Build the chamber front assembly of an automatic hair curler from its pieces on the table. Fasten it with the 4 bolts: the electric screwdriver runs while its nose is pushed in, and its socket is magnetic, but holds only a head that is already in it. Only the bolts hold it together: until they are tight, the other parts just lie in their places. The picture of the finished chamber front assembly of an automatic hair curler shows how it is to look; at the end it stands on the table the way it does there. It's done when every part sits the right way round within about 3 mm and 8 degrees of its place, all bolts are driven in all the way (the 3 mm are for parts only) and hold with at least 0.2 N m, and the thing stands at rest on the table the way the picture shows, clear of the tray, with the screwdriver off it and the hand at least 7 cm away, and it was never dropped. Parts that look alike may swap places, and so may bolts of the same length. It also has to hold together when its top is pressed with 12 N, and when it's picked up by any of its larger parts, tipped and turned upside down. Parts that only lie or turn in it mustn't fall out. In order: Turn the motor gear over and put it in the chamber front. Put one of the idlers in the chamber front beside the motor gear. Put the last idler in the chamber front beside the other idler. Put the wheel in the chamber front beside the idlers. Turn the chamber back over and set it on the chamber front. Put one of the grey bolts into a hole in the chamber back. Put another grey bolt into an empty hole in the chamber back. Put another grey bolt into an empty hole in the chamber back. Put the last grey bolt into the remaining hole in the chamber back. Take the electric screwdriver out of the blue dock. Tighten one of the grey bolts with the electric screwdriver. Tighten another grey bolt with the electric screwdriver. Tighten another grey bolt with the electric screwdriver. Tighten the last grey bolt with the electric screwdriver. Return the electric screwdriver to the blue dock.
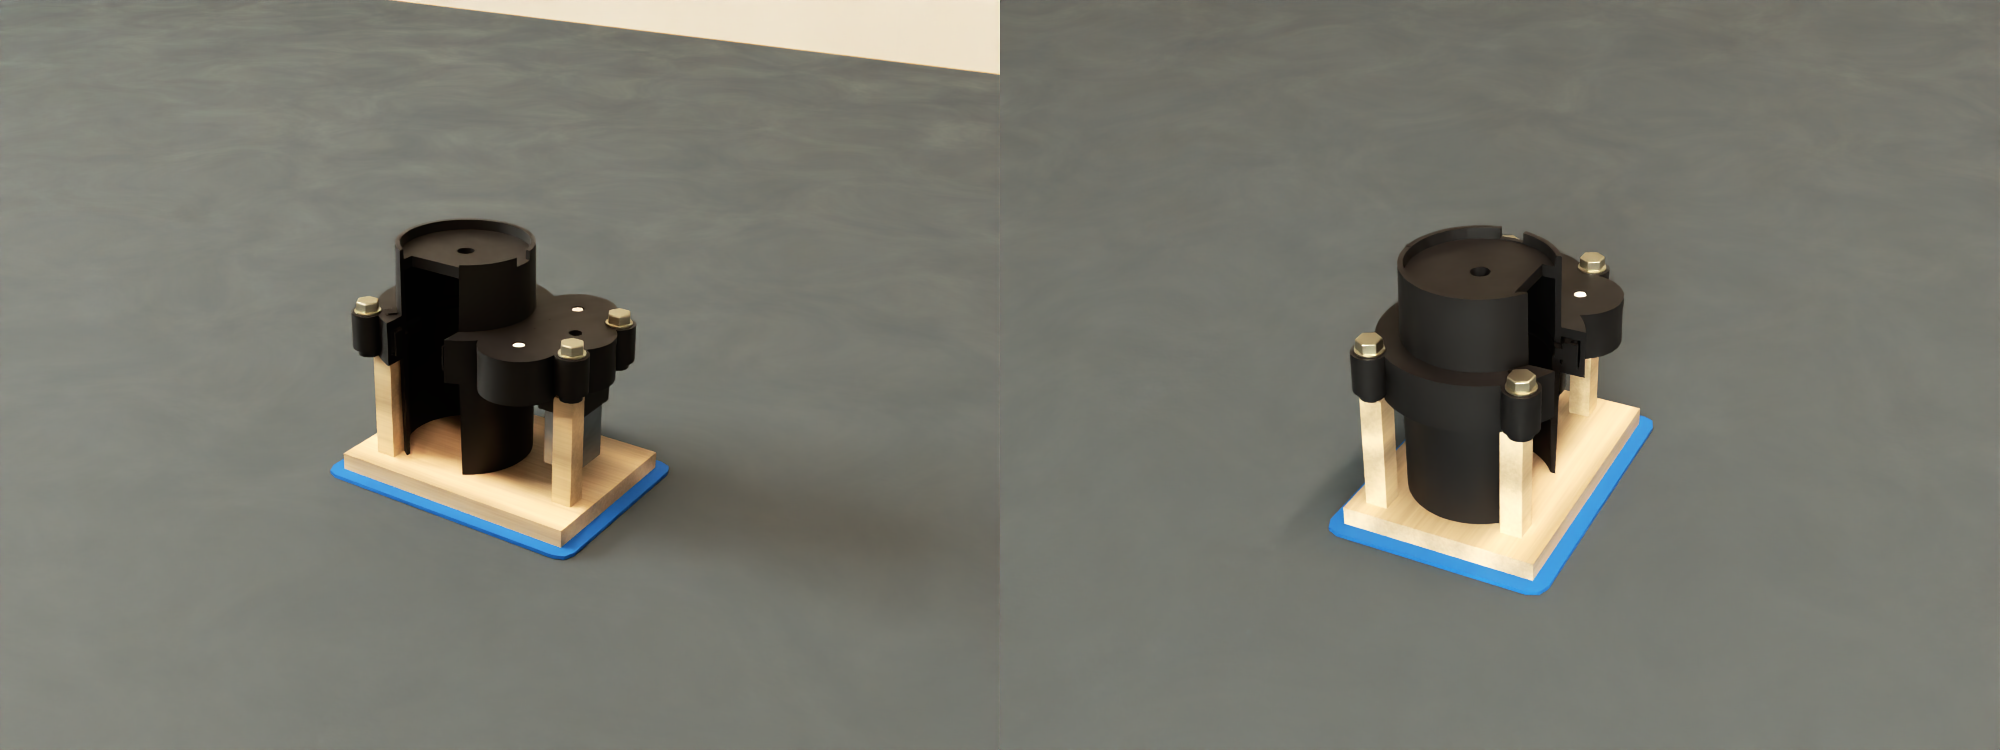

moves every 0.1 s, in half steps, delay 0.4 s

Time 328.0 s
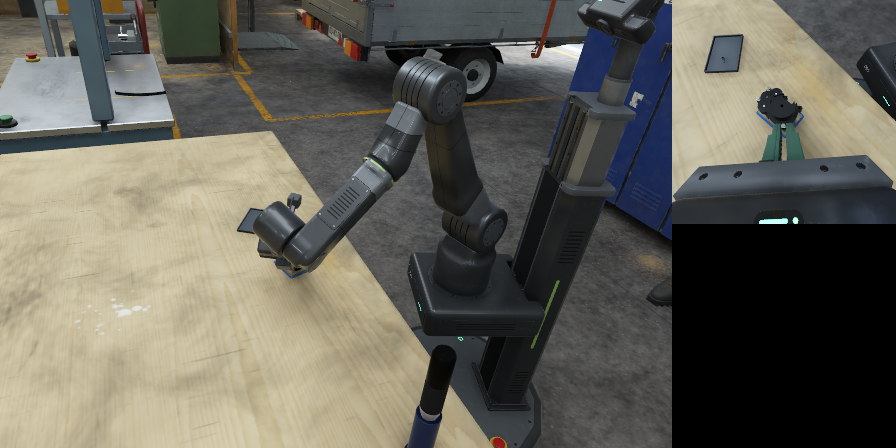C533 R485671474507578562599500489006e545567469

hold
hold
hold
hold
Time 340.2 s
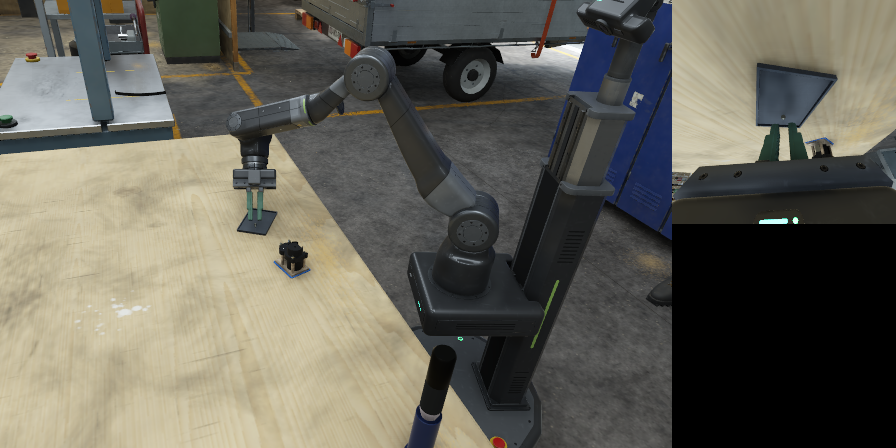C533 R457677523507579439599500511012e523577525

R502504499
R502504499
R502504499
R500502500
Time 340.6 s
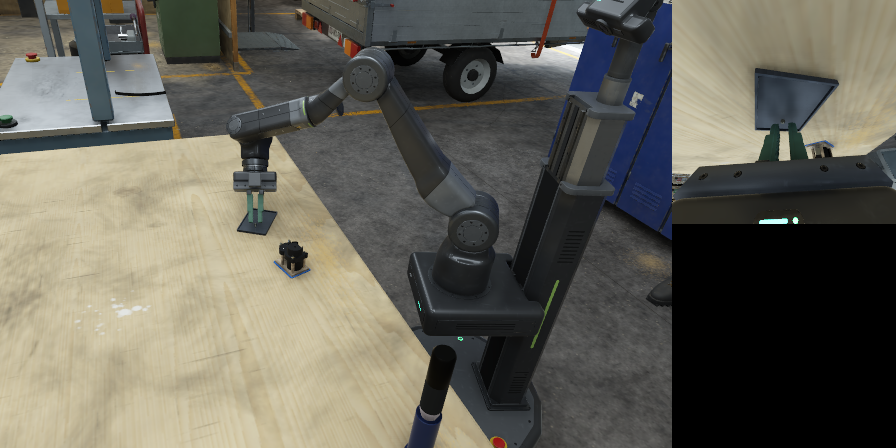C533 R457678523507579439599500511012e523578525

R500502500
R502502499
R502502499
R502502499
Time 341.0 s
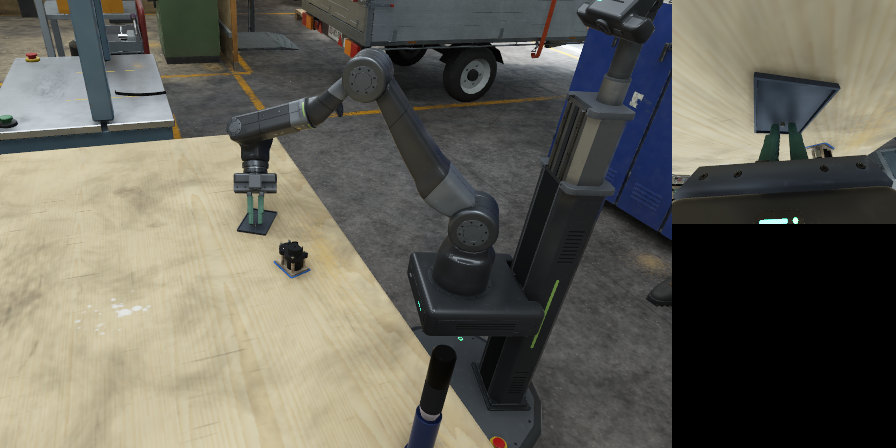C533 R457680523507579439599500511012e522578525

R502498499
hold
hold
hold
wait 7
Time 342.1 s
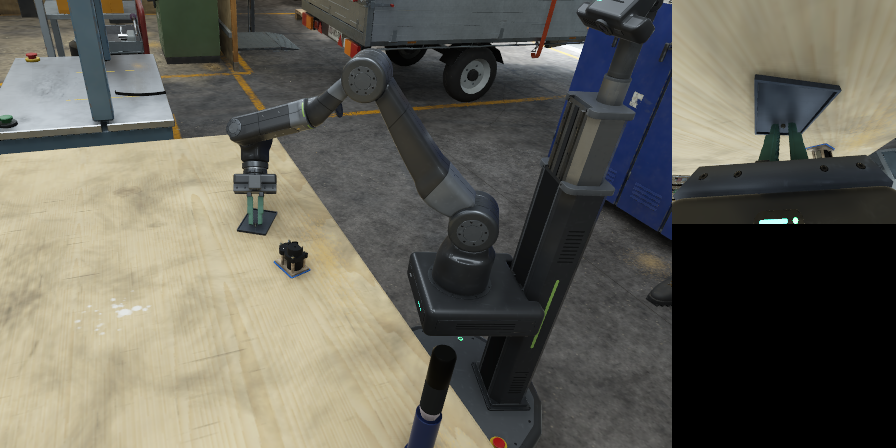C533 R457680523507579439599500511012e522579526

hold
hold
hold
hold
hold
hold
hold
hold
hold
hold
hold
R502498499500500500488
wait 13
R503492497
R505476496502496499500
R515464490510488503500
R531462475523474504500
R545466462533462508500
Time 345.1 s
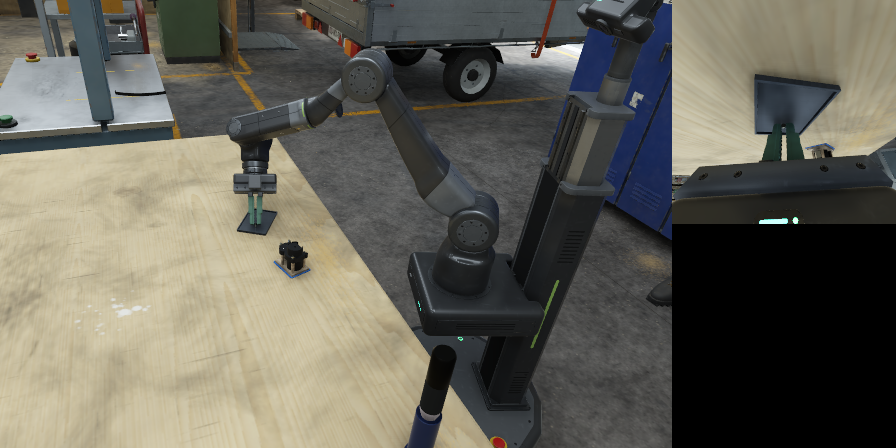C533 R457680523507579439599500511006e522578525

R552472453539454512500
R558476451542450518500
R558480451541450522500
R555480450538450525500
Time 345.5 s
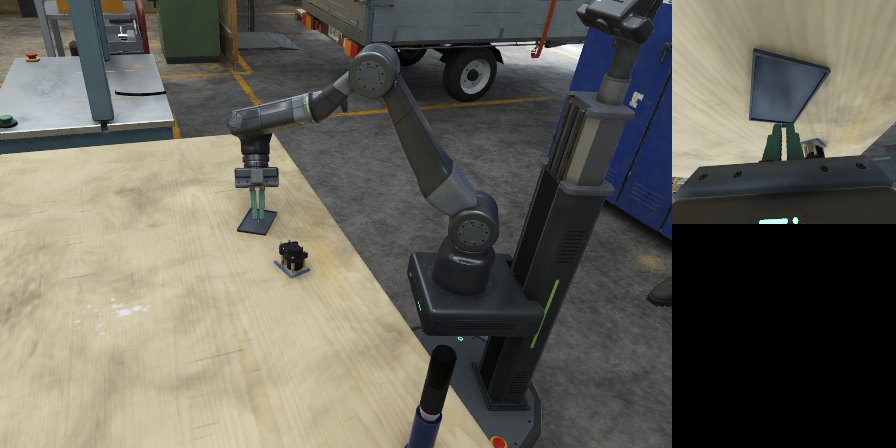C533 R462673519513586450597500525006e529571517

R550480447535450529500
R546480449532450532500
R544480450529450536500
R544480448525450540500
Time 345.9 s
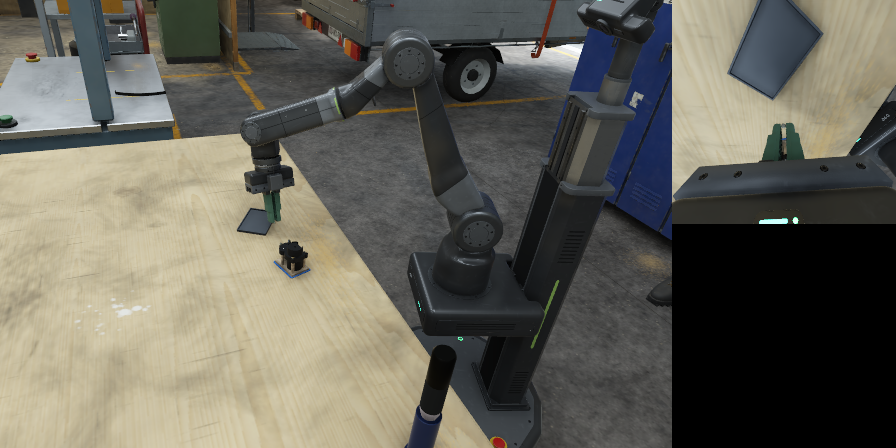C533 R474668509511598484581500559006e547559503

R539482447522452543500
R532488450517458543500
R526496457514466540500
R519500462511472537500
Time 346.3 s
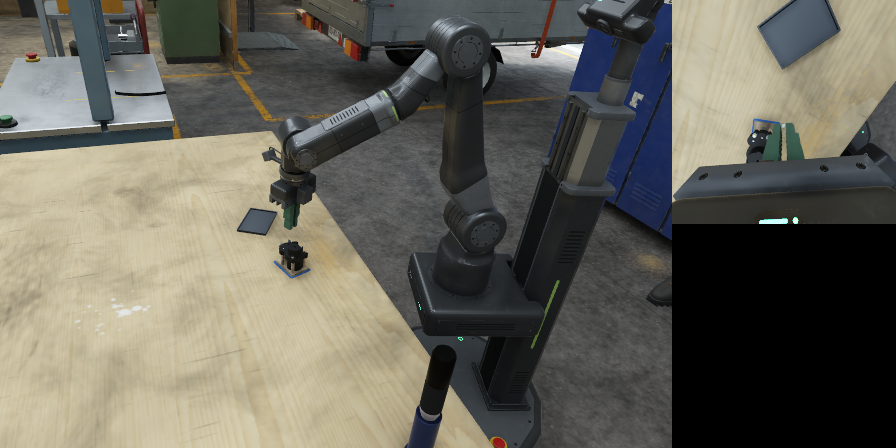C533 R484664497487599509552500585006e570552498

R515504468506476532500
R511510474502480525500
R507518484500488515500
R503526492499496507500
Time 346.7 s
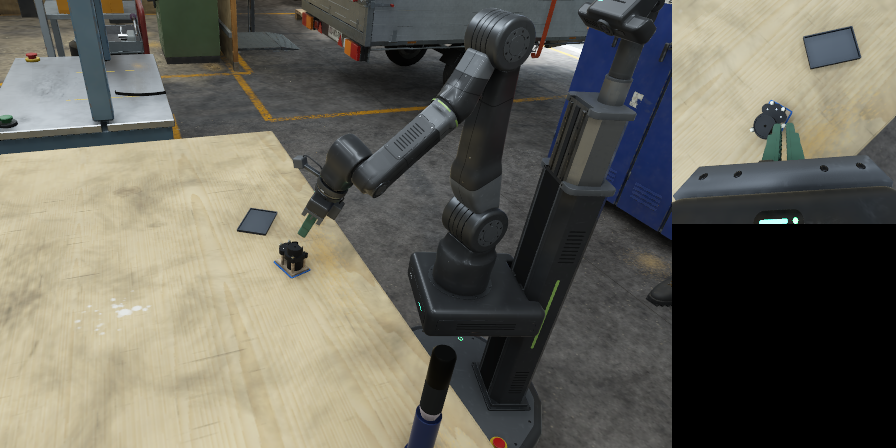C533 R491661487453588513524499597006e584549500

R499522498499498503500
hold
hold
R501498502
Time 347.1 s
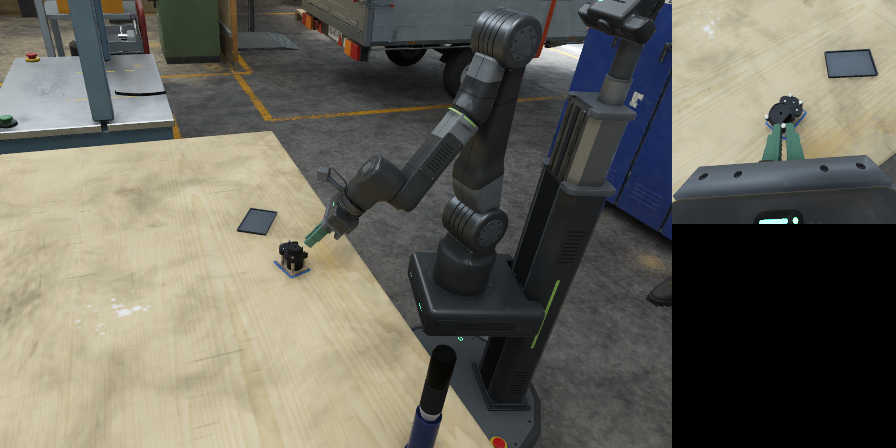C533 R493664481439579508512499599006e582550500

hold
hold
hold
hold
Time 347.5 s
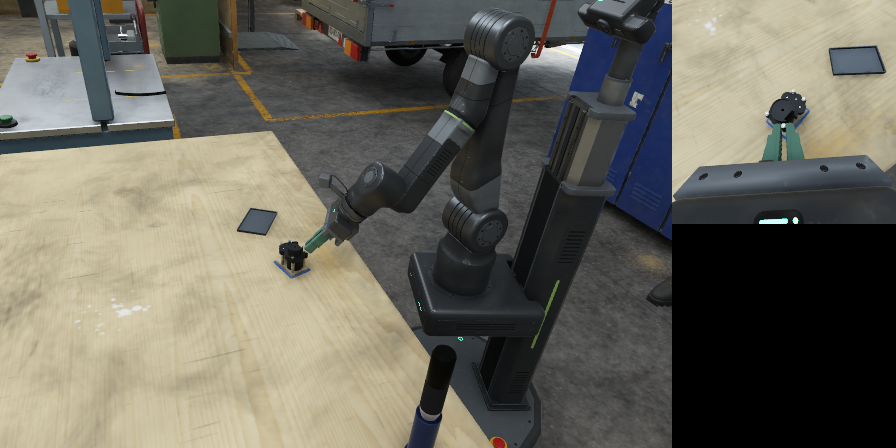C533 R493666481438578507511500599006e581550499

hold
hold
R500500500
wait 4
R500502500
R500506500
R502508499500502500500
R502506499
R500504500
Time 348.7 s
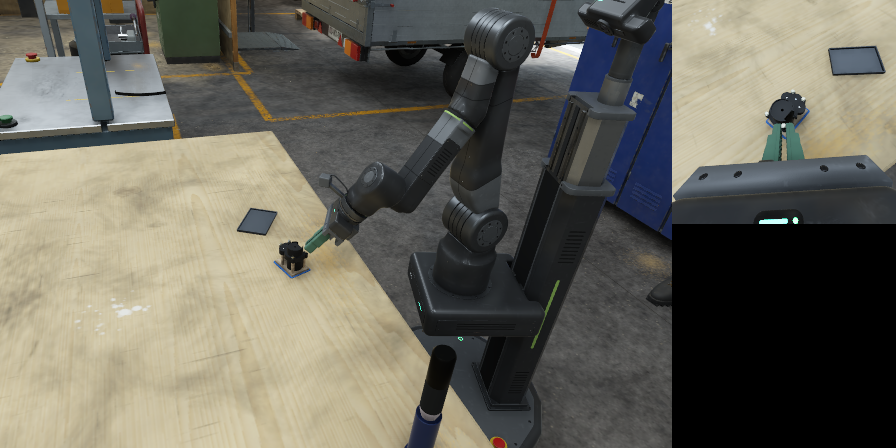C533 R493666481438578507511500599006e581550499

R501504502
R503504501
R500502500
R500502500
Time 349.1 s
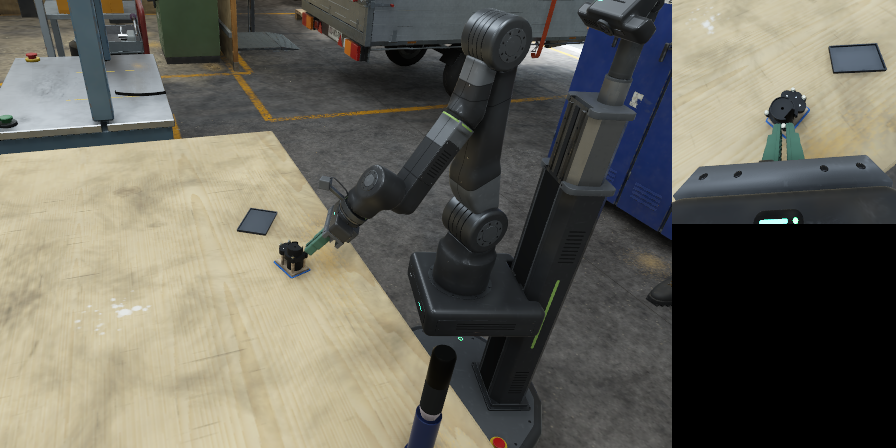C533 R493668481438578508512500599006e579550499

R500504500
R501504502
R501504502
R500504500
